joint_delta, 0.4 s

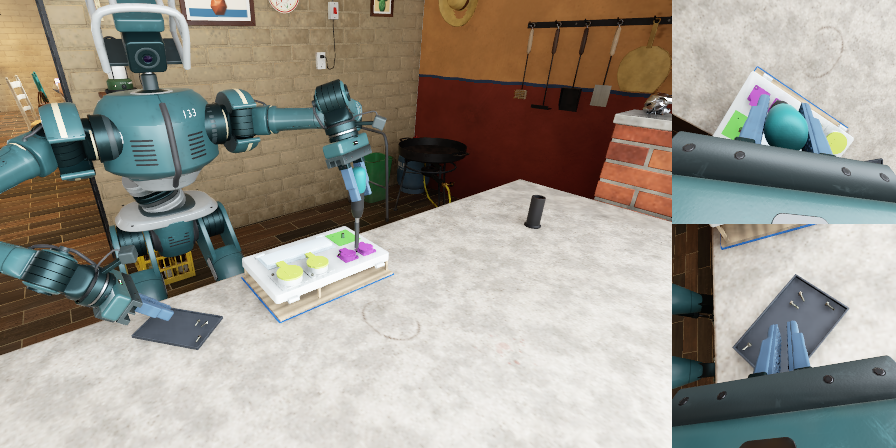R joints 71 55 -86 96 -62 55 -65, 464 -141 49, -1 70 -71, 100 1 0, 9. L joints 93 50 -74 96 -105 99 -117, 543 287 226, 32 12 -94, 35 -94 0, 34. Torso joints 301. Base. Camera 1163 -209 530, -74 51 -43, 57 82 -1

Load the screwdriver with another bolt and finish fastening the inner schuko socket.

R500500501499500501499501 L478507506512488492504466 B500500500
